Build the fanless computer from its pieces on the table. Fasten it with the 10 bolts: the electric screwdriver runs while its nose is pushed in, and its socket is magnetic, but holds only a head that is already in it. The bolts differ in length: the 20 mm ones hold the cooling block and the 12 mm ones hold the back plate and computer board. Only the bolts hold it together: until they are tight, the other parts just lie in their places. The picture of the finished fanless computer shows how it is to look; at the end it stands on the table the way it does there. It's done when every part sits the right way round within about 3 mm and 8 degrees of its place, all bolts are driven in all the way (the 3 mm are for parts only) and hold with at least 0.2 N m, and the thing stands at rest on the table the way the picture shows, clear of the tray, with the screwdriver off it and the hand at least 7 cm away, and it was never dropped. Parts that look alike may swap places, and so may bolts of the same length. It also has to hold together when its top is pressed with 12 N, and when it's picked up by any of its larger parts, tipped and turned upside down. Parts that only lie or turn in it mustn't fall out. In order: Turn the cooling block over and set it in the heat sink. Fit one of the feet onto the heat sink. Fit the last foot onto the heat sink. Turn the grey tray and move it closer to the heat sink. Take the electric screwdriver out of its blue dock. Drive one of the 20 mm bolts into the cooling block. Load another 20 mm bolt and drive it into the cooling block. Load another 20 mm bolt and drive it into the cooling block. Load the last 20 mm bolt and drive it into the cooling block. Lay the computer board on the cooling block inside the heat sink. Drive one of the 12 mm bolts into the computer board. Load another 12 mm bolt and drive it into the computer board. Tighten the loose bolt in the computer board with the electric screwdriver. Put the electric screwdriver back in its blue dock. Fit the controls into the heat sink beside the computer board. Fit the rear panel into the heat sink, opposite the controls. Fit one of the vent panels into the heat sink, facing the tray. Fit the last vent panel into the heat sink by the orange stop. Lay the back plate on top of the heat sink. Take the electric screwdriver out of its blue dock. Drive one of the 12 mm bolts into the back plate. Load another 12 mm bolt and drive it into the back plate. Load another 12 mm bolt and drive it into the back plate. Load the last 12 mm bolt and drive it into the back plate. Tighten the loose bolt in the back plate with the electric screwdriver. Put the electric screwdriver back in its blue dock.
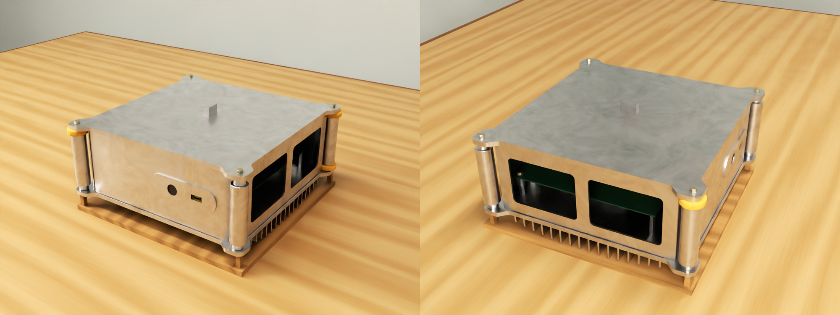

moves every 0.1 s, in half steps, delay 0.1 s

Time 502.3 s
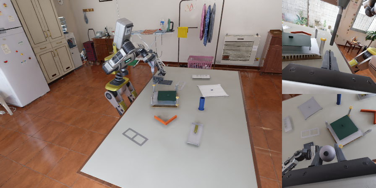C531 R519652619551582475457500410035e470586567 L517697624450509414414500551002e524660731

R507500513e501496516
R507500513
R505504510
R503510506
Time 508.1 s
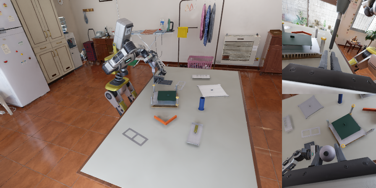C531 R521654622551582475457500410035e472586571 L519697626449510414414500551011e523659732

R544482474500488500500 L532474541516502480500
R562492458500484502500 L533452533533506461500
R573502447500480502500 L532434525545510448500
R577504443500480500500 L532430523549512443500
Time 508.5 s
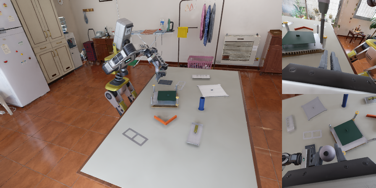C531 R532652615552583480466499406035e472589565 L526690634451534420416508554011e522648738

R577504443500480500500 L532430523551514445500
R577506445500478500500 L534430521553516447500
R579506444500478498500 L538428523555518447500
R579506444500480498500 L538426525558520450500e562478430
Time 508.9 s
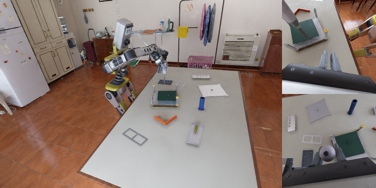C531 R549653603554583489481499402035e473597555 L533675639467578447429517568011e525639737

R575504447502480498500 L537426527556522455500
R570504451502480498500 L532426525554524459500
R559504460500484498500 L526438522549520467500e543450422
R540498474500490498500e507522505 L517454514536514479500e525446445
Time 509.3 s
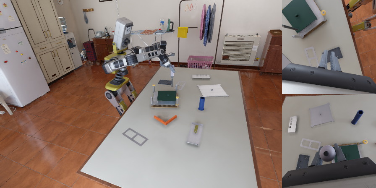C531 R565655592556583497495500400035e475604551 L541659645493599486445507583011e538633721

R519498488500494498500 L509474507521510490500
R506500497 L502490504510506497500e503484486
Re498498504
hold
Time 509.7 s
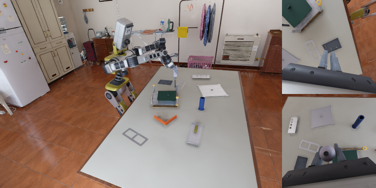C531 R569655589557582499499500400035e476608551 L543654646500600500451499587011e541625713

L498500500500500500500
hold
hold
hold
L500500500
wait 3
